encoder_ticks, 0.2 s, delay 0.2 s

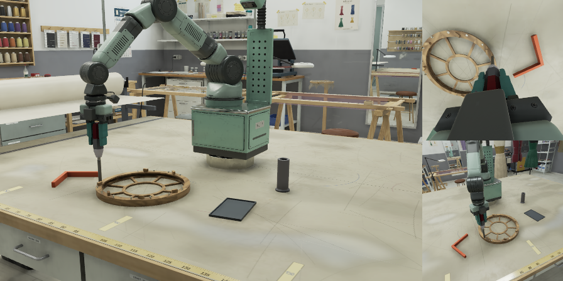R joints 20 47 0 90 -1 43 -31, 511 -212 165, 0 -1 -100, 20 -98 1, 32. Camera 1460 827 465, -83 -52 -22, -53 85 0
2272,2586,2051,3071,2042,2532,1696,32

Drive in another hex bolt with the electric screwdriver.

2252,2596,2038,3044,2032,2566,1715,0
